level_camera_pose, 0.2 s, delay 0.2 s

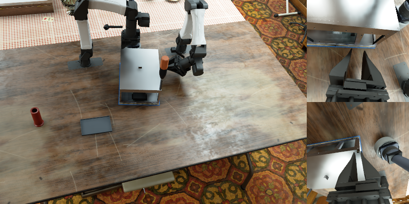R -68 1173 1332, -1 100 -1, -8 1 100, 16. L 181 1239 1266, -73 68 7, 10 0 99, 32. Camera 2071, 7 78 63, 100 -9 0
R483793583499600499492501600016 L545810567427568507510500599032

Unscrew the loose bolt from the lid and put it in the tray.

R483794583500600499493501600016
